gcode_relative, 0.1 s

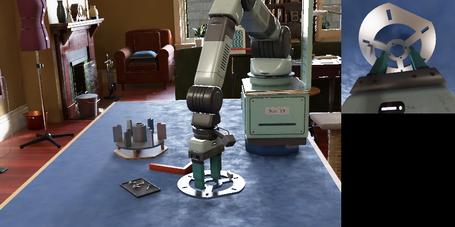R 214 445 65, -1 0 -100, 59 81 0, 60. Camera 162 1527 528, 13 -96 -25, -99 -12 -5

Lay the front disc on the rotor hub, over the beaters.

G91 G1 X10.8 Y-14.9 Z5.5 A0.2 B0.1 C-2.3 S49.6
